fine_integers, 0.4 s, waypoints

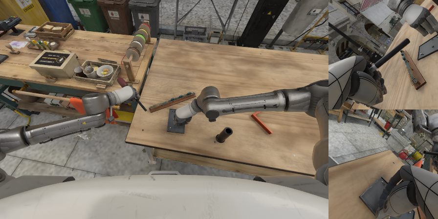R 437 -93 22, 0 0 -100, -14 99 0, 0, tips 19 45 122, 20 56 123, 7 48 68, -11 46 61. L 560 153 93, 45 -22 -87, -43 80 -42, 0, tips 24 -69 112, 22 -45 68, 6 -43 69, -11 -41 63. Base. Head 0 58. Camera 124 1 681, 53 0 -85, 0 -100 0
43739,-9254,2152,-2205,31297,-8,0,1868,4469,12227,2011,5636,12333,704,4829,6787,-1078,4561,6066,55960,15267,9266,-7428,26099,-4882,0,2357,-6887,11217,2216,-4533,6835,569,-4338,6883,-1078,-4073,6328,0,0,0,1,10132

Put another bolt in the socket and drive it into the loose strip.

43637,-9221,3177,-2620,31275,-12,0,1967,5162,11925,2088,5111,12076,704,4840,6732,-1075,4545,6063,56062,14614,9180,-7367,26032,-4791,0,2435,-7087,11077,2202,-4441,6748,553,-4733,6764,-1077,-4172,6027,-2,10,0,4,10131
